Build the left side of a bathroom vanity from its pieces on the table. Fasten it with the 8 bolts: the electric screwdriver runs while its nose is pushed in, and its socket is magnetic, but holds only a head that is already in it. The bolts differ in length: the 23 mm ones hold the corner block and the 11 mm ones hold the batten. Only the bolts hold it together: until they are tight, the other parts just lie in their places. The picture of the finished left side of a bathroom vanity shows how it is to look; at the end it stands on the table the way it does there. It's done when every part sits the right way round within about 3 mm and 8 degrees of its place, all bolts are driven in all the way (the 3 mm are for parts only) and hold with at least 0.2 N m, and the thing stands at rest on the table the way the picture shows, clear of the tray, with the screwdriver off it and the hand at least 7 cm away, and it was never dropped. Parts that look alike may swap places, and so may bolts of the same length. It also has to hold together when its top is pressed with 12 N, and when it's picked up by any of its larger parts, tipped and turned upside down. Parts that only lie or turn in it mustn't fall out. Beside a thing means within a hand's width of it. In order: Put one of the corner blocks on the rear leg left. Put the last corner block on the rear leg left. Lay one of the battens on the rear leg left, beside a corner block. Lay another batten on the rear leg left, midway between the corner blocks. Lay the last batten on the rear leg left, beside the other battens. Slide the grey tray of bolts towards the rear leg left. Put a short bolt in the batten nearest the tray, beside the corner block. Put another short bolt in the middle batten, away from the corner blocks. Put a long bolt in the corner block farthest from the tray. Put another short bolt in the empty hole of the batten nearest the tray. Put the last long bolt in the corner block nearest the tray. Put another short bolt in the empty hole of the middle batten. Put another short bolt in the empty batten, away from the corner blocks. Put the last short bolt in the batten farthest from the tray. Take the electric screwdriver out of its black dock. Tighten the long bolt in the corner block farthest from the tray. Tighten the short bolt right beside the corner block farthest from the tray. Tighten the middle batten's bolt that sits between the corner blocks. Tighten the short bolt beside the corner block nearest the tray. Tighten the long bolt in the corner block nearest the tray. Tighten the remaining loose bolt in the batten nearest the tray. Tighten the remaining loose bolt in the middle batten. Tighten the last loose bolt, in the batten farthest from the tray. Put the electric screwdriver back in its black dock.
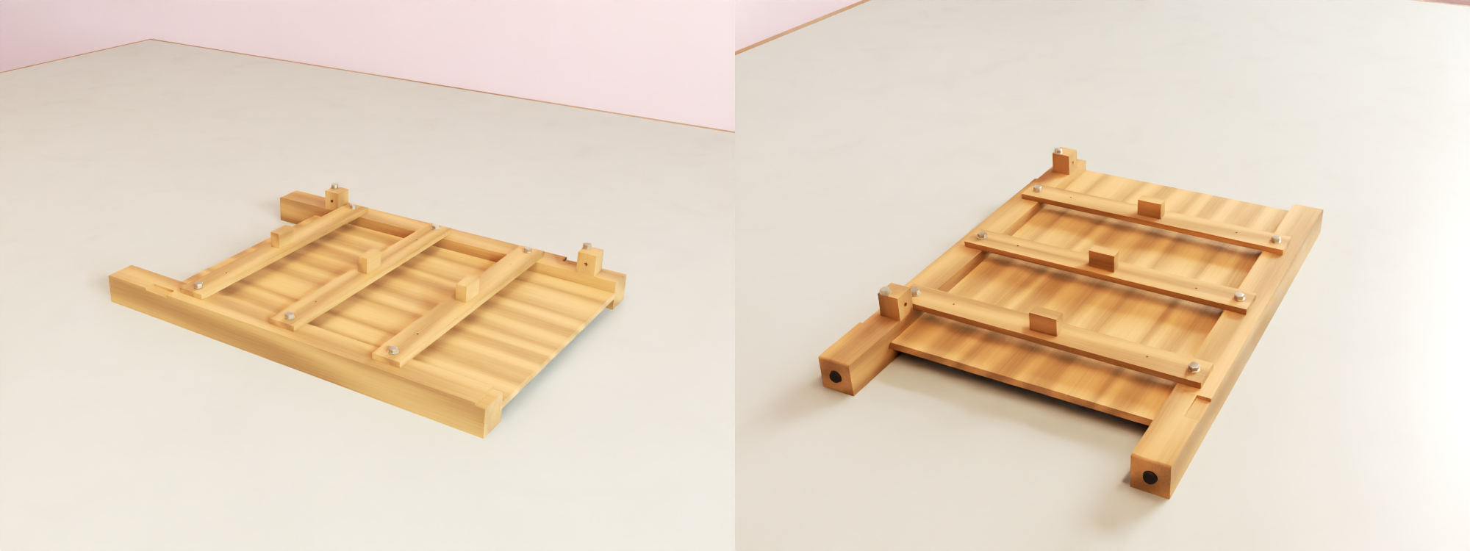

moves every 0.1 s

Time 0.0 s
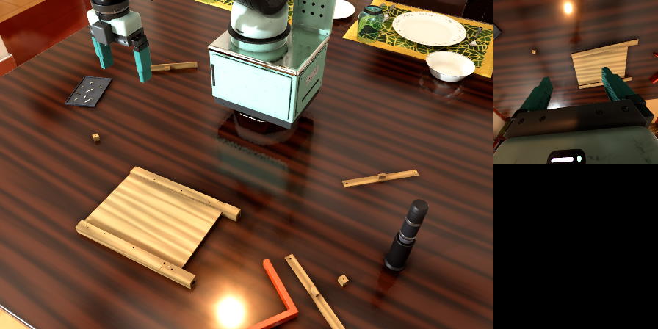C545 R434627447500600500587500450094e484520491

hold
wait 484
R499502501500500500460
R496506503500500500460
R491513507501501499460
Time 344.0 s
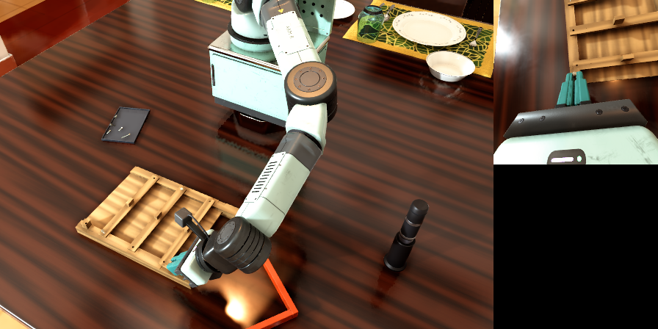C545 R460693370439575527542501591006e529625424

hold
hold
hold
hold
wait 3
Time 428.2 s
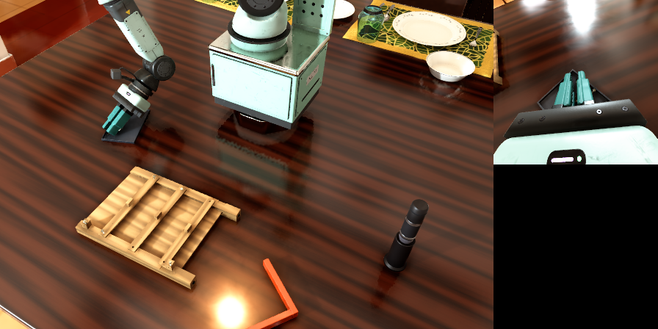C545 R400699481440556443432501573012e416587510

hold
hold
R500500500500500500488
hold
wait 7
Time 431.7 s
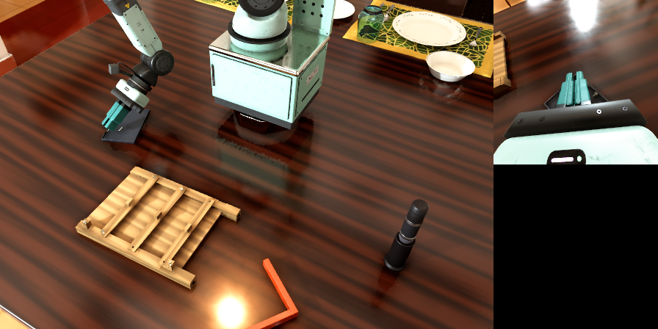C545 R401692479442557442430501571006e418581507

R510472471507488494500
R514479461511481491500
R515488456514477490500
R515494455515476491500
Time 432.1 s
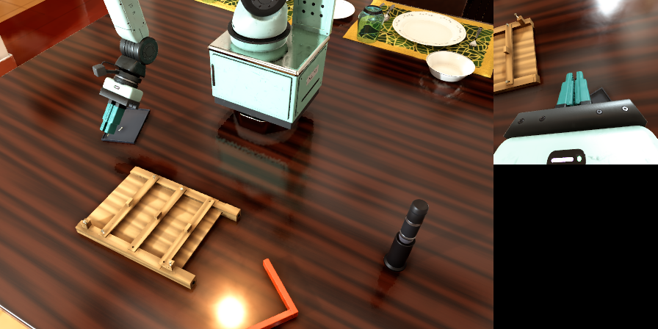C545 R407685463466573440413500550006e427562494

R515497457515476492500
R516498457516476493500
R515499460516478495500
R512499467514481497500
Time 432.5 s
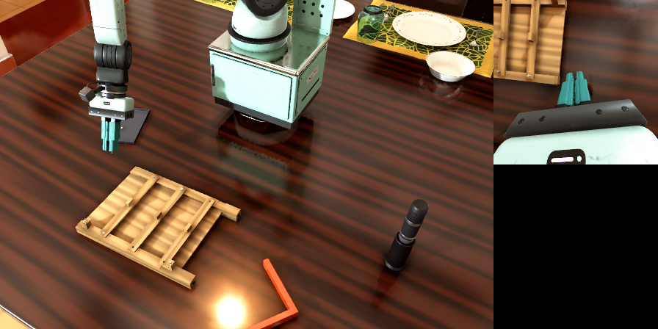C545 R413684446491587451402501519006e435554484

R511499470512483498500
R511499469512483500500e516498469
R513500466513481500500
R515500463515479501500
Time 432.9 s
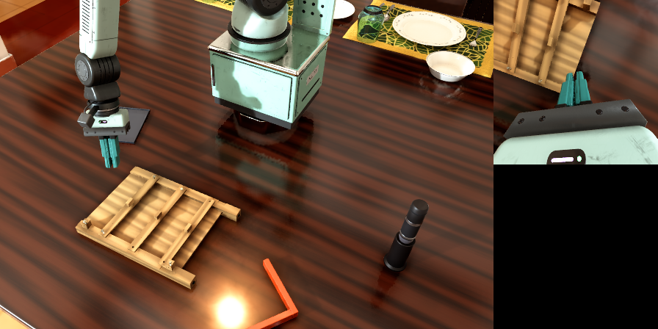C545 R417684434502594465400500496006e443554471

R515500462517478502500
R517499458517477504500
R517500457517477505500
R518500457517476507500
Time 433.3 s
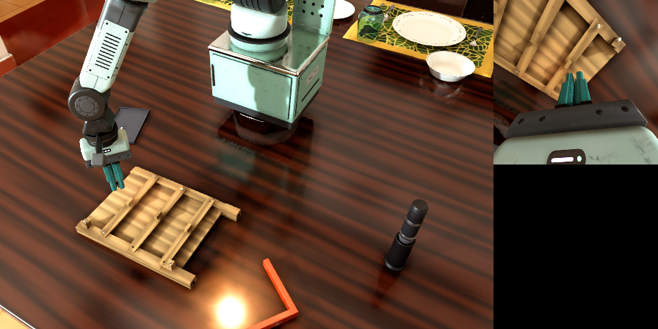C545 R425684414504600493409501460006e465560444

R517500459516476509500
R517500460514477510500
R519501459513476510500
R519504459512477511500
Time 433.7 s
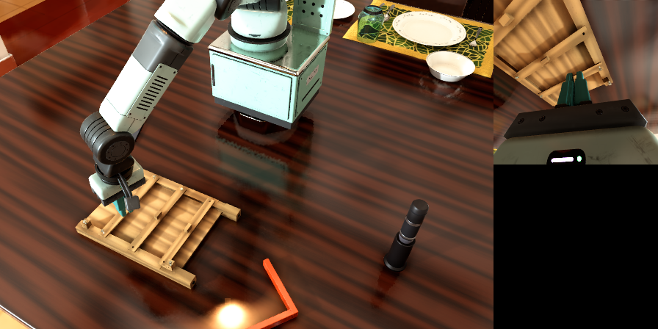C545 R432684397489599512428500431006e485571429

R518508459510480511500
R517512462508484509500
R512515473504491505500
R507516484501496502500
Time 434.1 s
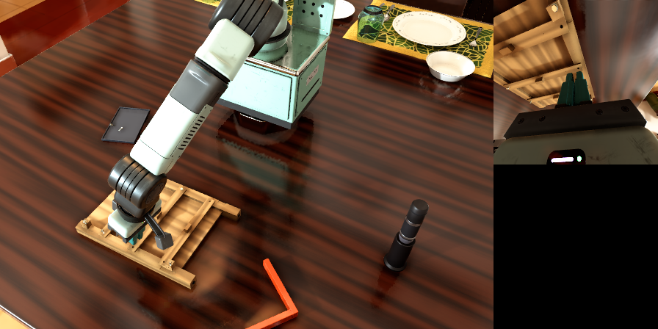C545 R438689384475595518442500419006e497584422

R502513493
R501509497
R500506499500500500500
R500503500
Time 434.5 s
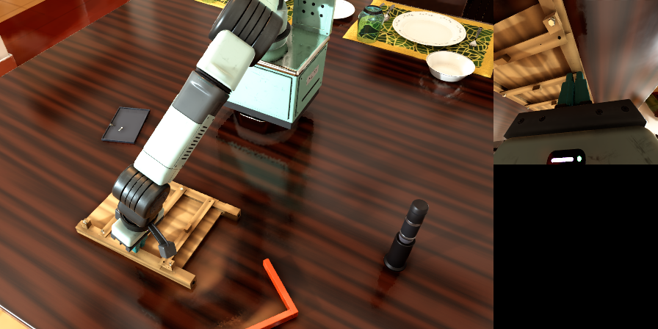C545 R439692382475595518443500418006e497588421

hold
hold
R500500500
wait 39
R499501499
R498502498
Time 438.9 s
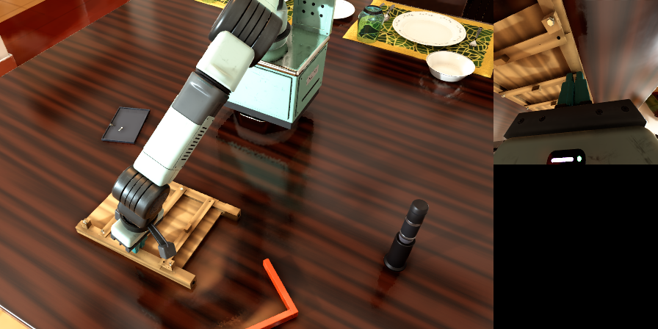C545 R438693382475595518443500418006e497589421

hold
R499502500
R500502500
R500503500
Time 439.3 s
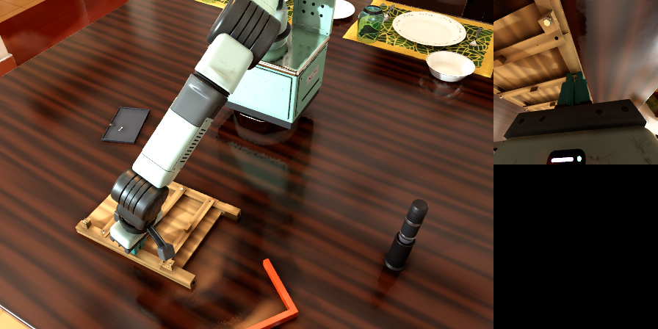C545 R438693382475595518443500418006e496590421

R500503499
R500503500
hold
R501501500
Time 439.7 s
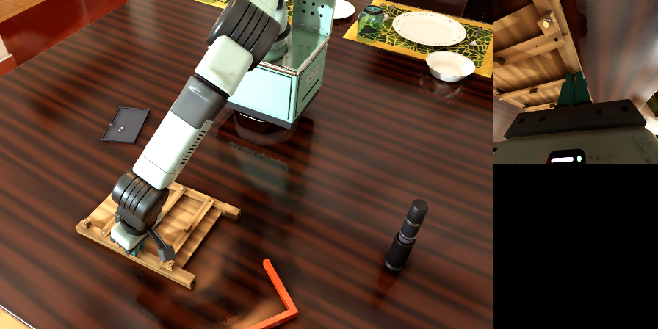C545 R438695382475595518443500418006e496591421

R501501500
hold
hold
hold
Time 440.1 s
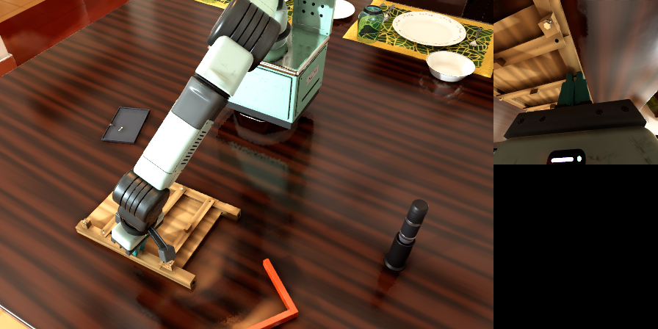C545 R438695382475595518443500418006e496591421

hold
hold
hold
hold
hold
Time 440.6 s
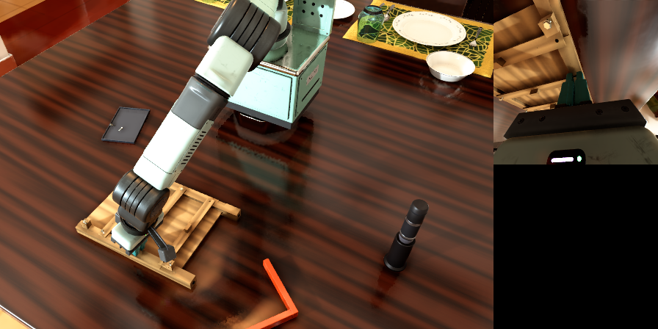C545 R438695382475595518443500418006e496591421

hold
hold
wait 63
R500500500500500500515
R500500500500500500507
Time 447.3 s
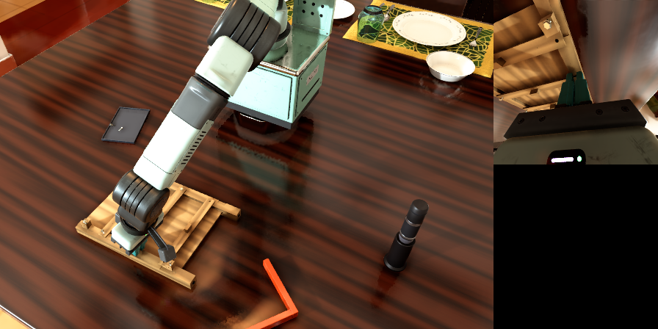C545 R438695382475595518443500418006e496591421

hold
hold
hold
hold
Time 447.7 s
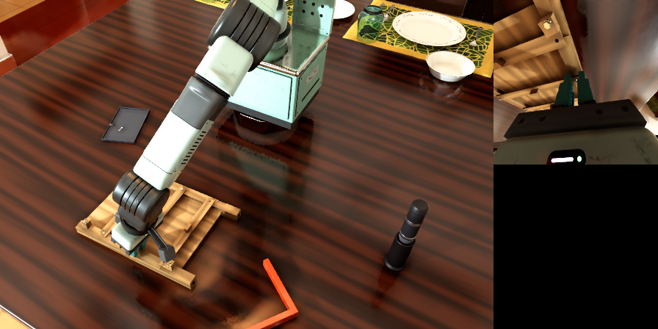C545 R438695382475595518443500418013e496591421

hold
R500497500
R500491500
R498483507499501499500
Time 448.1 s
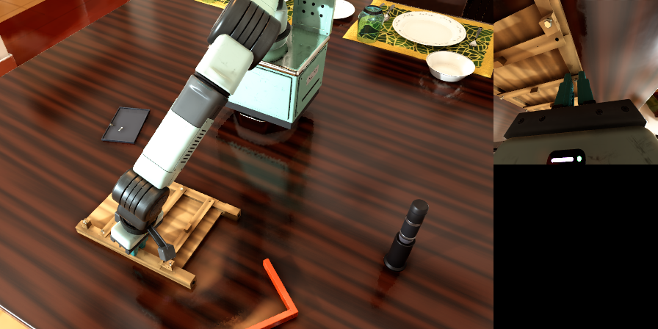C545 R438693382475595518443500418013e497589421

R495477518499503498500
R492479528497507496500
R491486535494512493500e479463515
R491494536493515491500
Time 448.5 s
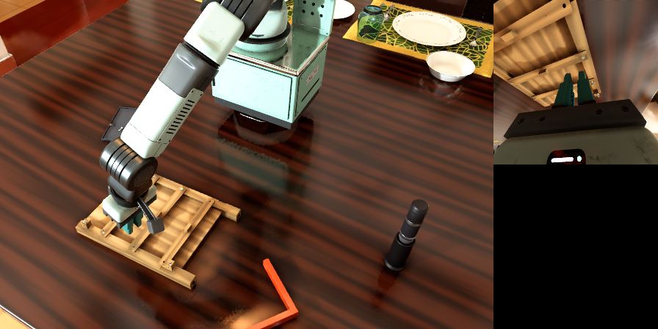C545 R435685392482597515435500424013e493576425

R492497533492515491504
R492499530492515492500
R491499529491515493500
R492500529491515493500
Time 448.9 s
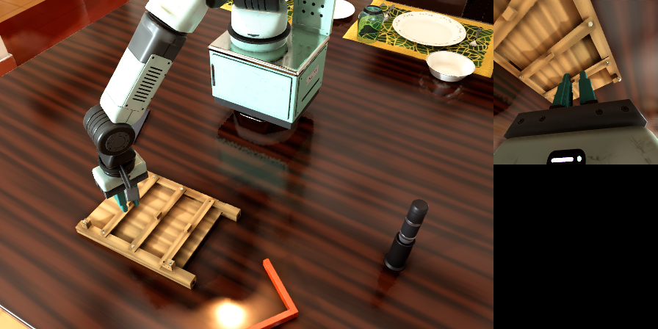C545 R432685405496600506420500440017e480566433

R492500529490515493497
R492500530490515494500
R491499530490514495500
R491499530489514495500
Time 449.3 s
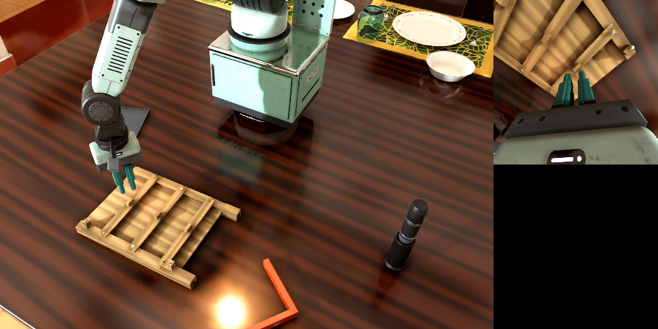C545 R429685416503600493410500456014e466558444

R490499530489515495500
R491500530489515496500
R491501531489515497500
R493501528489513497500
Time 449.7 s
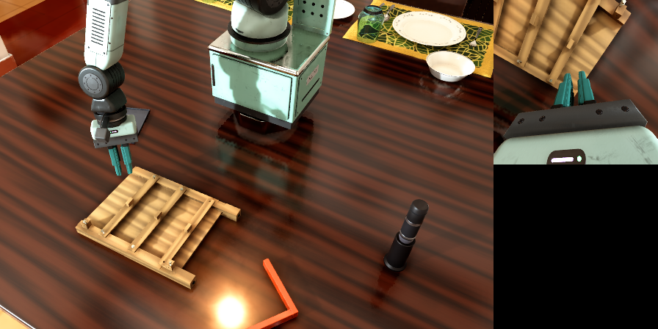C545 R425685431506596474402500479014e447553465

R493500525490512498500
R494501523492511499500
R495502521493510499500
R496501518494508499500
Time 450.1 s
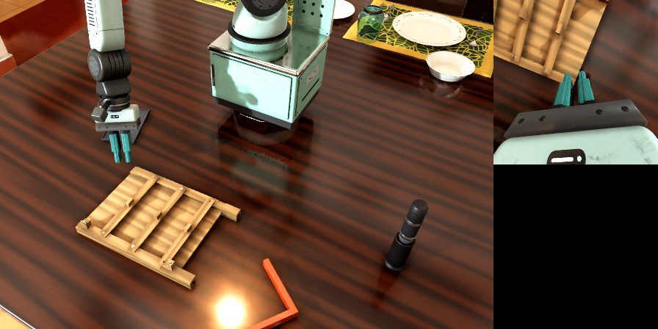C545 R422685440502592462400500495014e431557494

R495499516494507500500
R495498515493507500500
R493499521491511500500
R492500526489513501500
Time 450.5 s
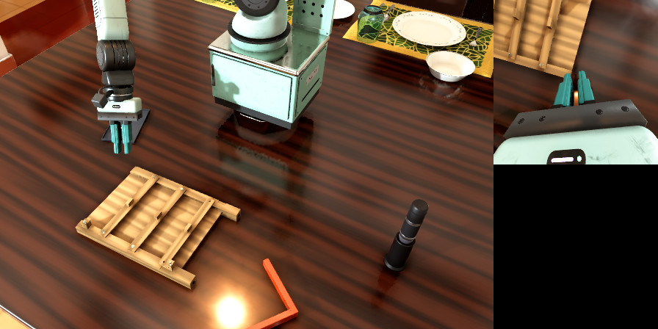C545 R420685447497588453400501507014e423570527

R491500530488515502500
R491500530488515502500
R492500531489515502500
R492500531489515503500
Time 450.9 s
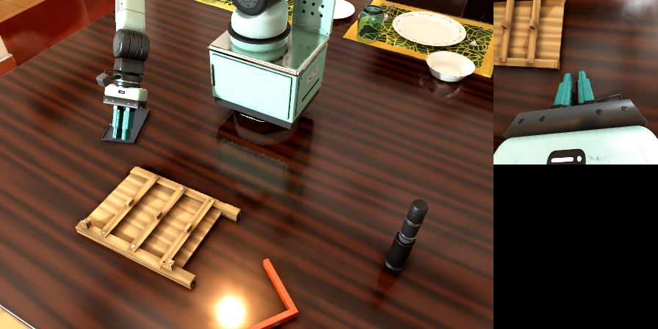C545 R417685460483579441404501528014e431592562

R492500530489515504500
R492501530489515505500
R492502532489515506500
R492504532490514506500
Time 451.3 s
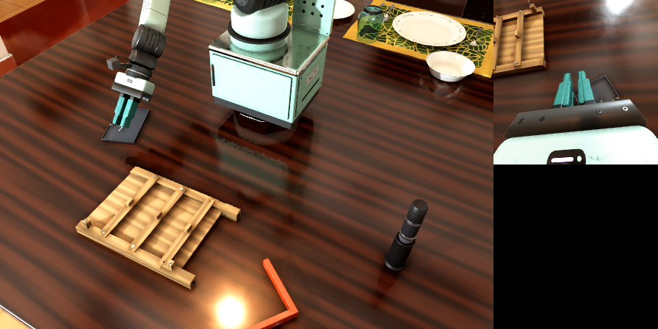C545 R413685473465567435412500548014e451613584

R492508535491513505500
R492513536492512505500
R493517530495509504500
R496518517498504502500
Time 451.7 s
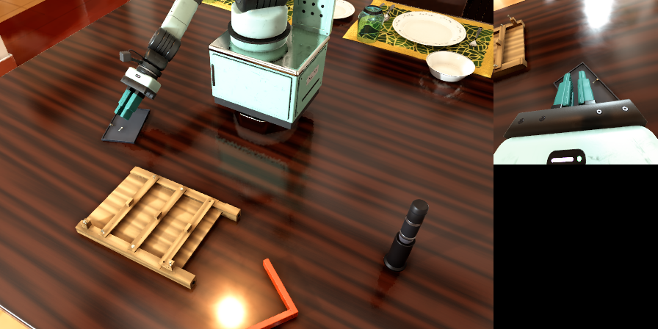C545 R410689486450557435421501561014e473628594

R498516508
R500511503
R500507501
R500504500
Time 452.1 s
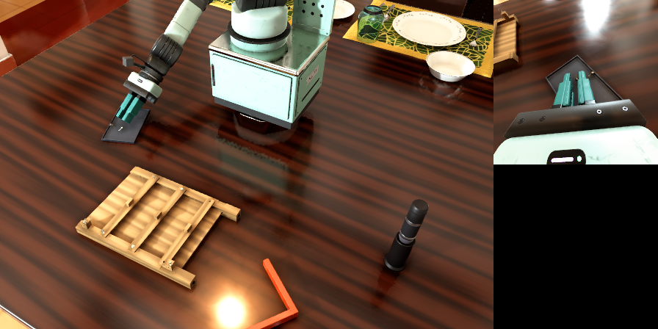C545 R410695489448556436422500563014e476632594

R500502500
R501501500
hold
R500500500
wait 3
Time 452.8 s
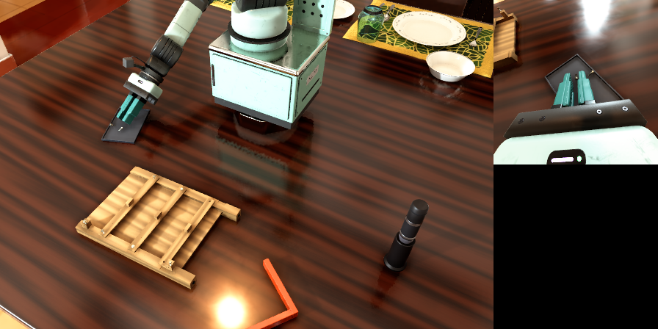C545 R410696489448556436422500563014e476632594

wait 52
R499500499
R497501496
R495502494
R495503493
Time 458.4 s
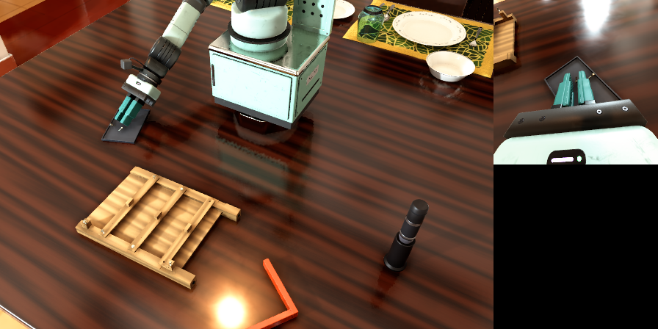C545 R408696488448556436422500563014e474633593

R495503493
R496504495
R498504497
R499504499
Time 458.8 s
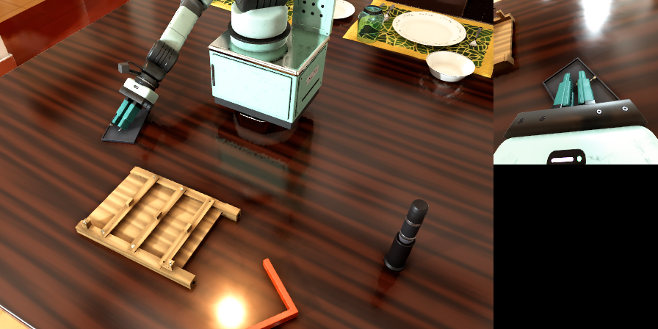C545 R407698486448556436422500563014e472636592

R500504500
hold
R500501500499500500486
hold
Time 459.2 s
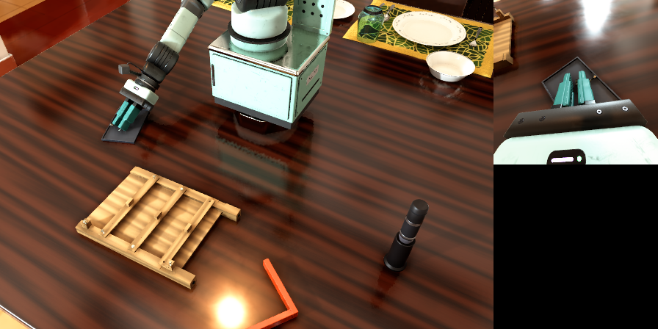C545 R407699486448556435422501563012e472636591

hold
hold
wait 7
Re495494500
hold
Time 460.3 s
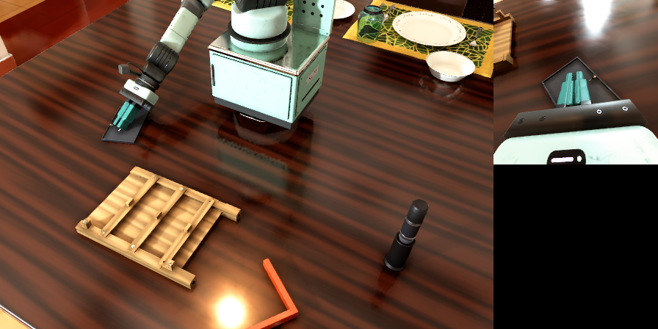C545 R407699486448556435422501563006e472636591

hold
hold
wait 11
R500497500
R501491500
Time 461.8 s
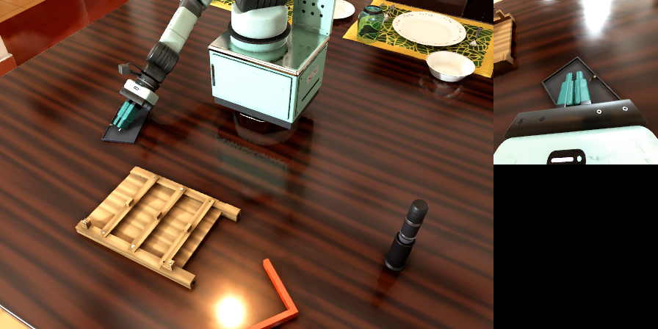C545 R407698486448556435422501563006e471635591

R504482496502497499500
R509474490504492498500
R514473484506485496500
R519479480508478495500
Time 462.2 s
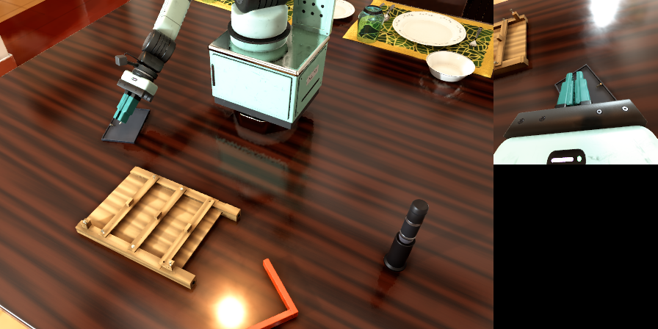C545 R409690483454559434418500557006e461618591

R520488479509474495500
R520493479511472496500
R518495480511473497500
R518496480512473498500
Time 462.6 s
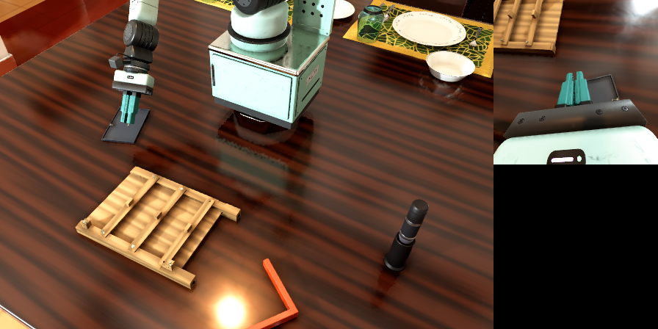C545 R419685473487573432402500518006e439586571

R519498479512473499500
R519499479512473500500
R519499480512473501500
R520499480512473503500
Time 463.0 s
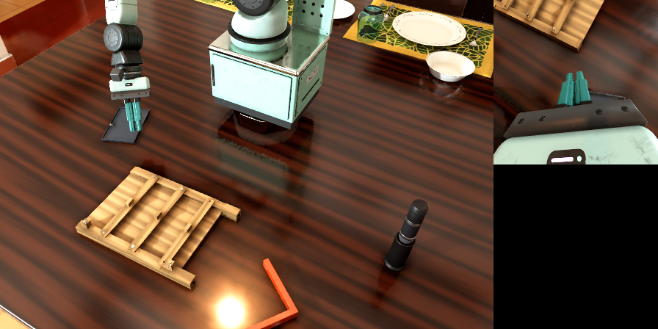C545 R427684465512583446402500479006e428565537

R520500479511473504500
R520500480511473505500
R521500479511472506500
R521500480510473507500
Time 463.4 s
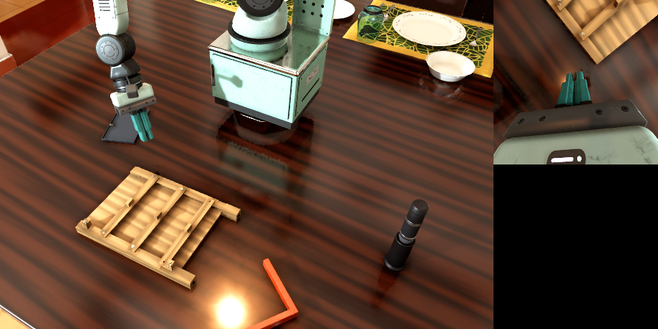C545 R435684456523592467418500443006e431554504

R522500479509473508500
R522499480508473509500
R521499481507473509500
R521500481506473510500
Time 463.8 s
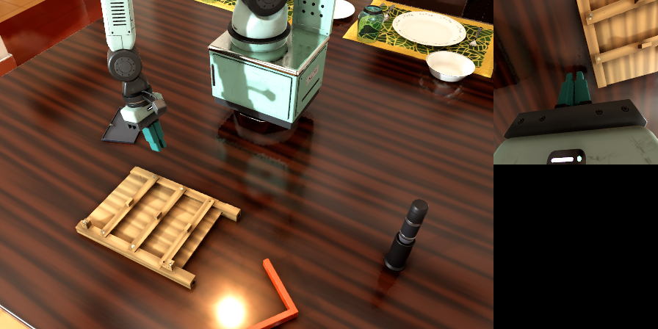C545 R444684448520597487447500415006e442549478

R521500482505474510500
R521500481504473511500
R520500482503474512500
R520500482502473512500
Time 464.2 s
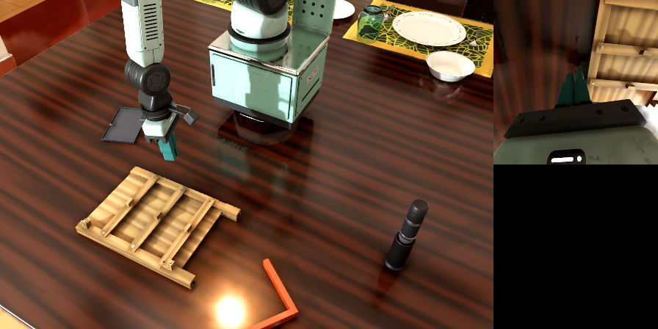C545 R452684441509600498478500402006e459547460

R520500482501474512500
R520500482500474512500
R521500482498473512500
R520500482497473511500
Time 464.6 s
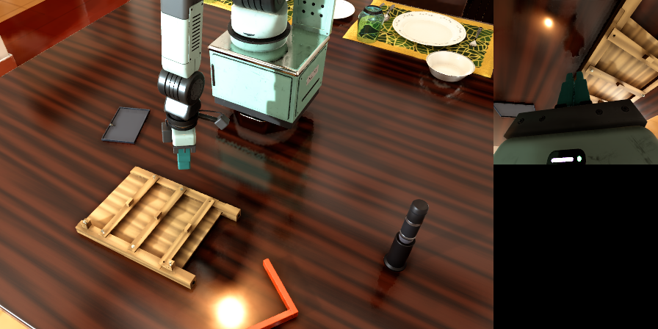C545 R461684432490599497522500402006e480546447

R519501483496473511500
R519502482495474511500
R521503481494474510500
R523506478494475509500e546514485
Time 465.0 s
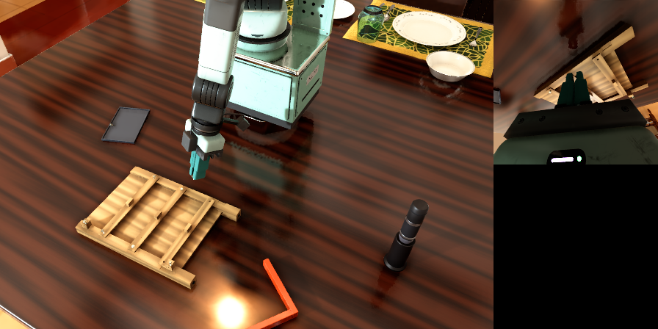C545 R468685426479597486554500416006e499549440

R522511479494480507500
R517515483496487504500
R511515489497493502500
R505512494499497501500
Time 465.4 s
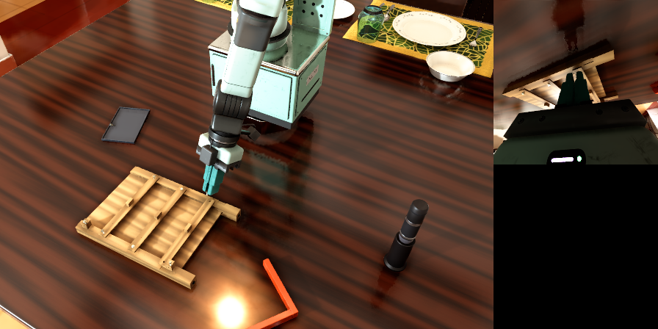C545 R477690418476593474574500432006e511556435

R502508498
R501505500500500500500
R500503500
hold
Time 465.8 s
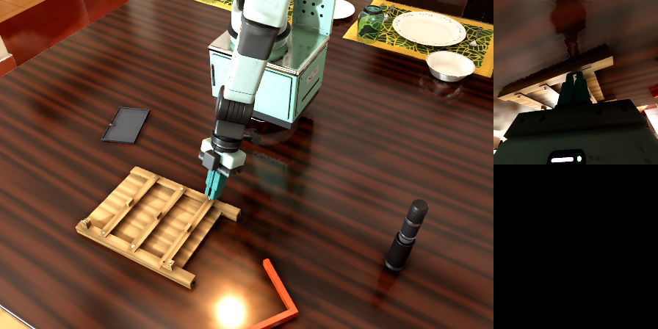C545 R477693417476593473574500433006e512559433

hold
hold
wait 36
R501502500
R501503500
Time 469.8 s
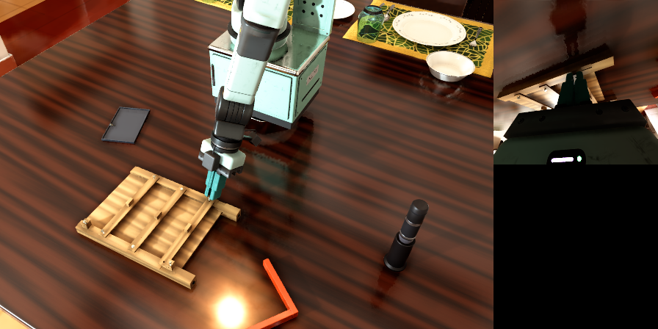C545 R477693417476593473574500433006e512559433

R501504500
R500503500
R500503500
R500502500
